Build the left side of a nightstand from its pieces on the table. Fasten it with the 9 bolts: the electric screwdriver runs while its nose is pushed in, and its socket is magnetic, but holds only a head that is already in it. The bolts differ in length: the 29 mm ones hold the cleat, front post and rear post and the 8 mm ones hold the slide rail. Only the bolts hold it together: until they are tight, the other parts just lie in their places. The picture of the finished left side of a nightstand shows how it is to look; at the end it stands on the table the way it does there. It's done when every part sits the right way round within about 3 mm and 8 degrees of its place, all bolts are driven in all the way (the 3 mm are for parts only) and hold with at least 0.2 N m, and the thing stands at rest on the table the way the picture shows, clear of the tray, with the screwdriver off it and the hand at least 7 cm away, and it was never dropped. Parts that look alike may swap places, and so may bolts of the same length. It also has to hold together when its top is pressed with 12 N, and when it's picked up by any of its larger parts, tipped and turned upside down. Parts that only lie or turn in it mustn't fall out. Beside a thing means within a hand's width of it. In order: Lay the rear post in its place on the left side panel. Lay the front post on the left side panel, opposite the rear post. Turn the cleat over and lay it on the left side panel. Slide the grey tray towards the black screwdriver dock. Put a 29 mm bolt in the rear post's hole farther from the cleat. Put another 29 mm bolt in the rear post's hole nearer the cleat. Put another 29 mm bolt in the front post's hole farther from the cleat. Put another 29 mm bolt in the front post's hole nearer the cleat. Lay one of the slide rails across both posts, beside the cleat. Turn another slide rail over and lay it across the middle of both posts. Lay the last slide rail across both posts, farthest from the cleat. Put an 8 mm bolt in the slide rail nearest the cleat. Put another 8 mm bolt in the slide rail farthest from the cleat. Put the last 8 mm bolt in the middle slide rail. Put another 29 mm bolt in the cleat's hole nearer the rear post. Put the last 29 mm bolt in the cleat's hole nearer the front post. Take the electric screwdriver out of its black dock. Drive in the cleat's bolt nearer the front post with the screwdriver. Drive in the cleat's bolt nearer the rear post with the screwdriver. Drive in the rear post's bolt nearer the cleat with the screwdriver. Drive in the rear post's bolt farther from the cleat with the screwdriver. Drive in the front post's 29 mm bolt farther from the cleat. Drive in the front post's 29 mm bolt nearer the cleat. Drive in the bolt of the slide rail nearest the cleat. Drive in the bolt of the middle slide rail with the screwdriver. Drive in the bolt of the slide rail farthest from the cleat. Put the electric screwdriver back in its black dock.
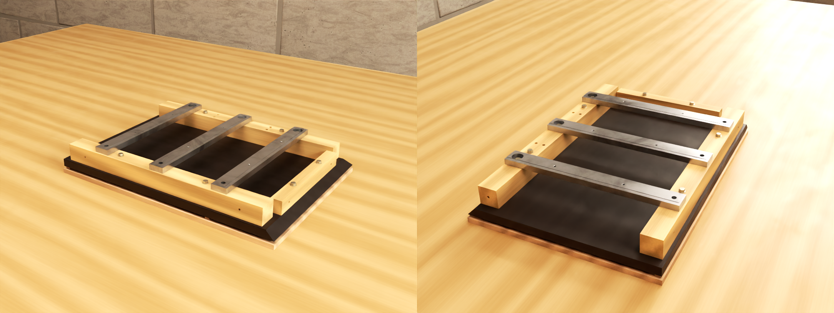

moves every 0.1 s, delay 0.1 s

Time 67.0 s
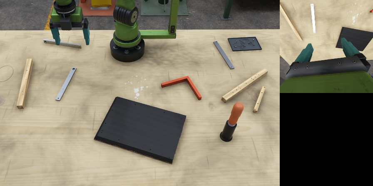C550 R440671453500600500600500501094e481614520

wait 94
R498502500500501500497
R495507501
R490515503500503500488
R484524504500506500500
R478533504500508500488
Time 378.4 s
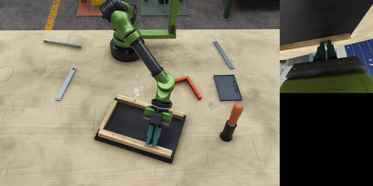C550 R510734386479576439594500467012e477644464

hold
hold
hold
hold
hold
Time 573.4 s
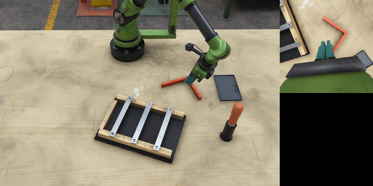C550 R546721451465591525558500582006e521634488

R476498488507535506500
R476497488507535505500
R477497487508535504500
R478499486509535503500
R477499487509535502500
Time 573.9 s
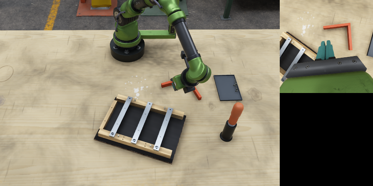C550 R533720444483582555596500529006e515640476

R477498489509535501500
R477498489508535499500
R477499488508535498500
R477500487509535497500
R477501487508535496500
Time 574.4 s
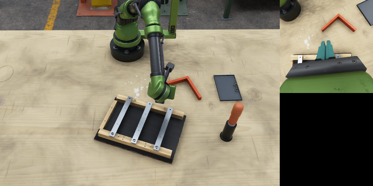C550 R521719437525572565594500465006e503642468

R478501486507535495500
R478501485507535494500e482502495
R477501483506535494500
R476500482505535493500
R474501479504535492500
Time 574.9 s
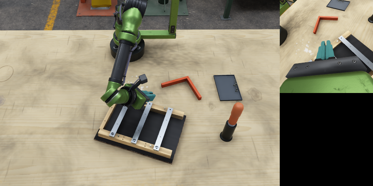C550 R511719430565560547558500419005e494643465

R472502477503535492500
R471503477501535491500
R470503477500535491500
R468505476499536491500e492506496
R466505475498536491500
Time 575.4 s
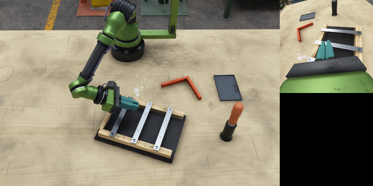C550 R494721417589545492491500400005e484645463

R464505475497535492500
R463504476496534493500
R466504479496531494500
R471504483496527494500e504508494
R480503488497519496500
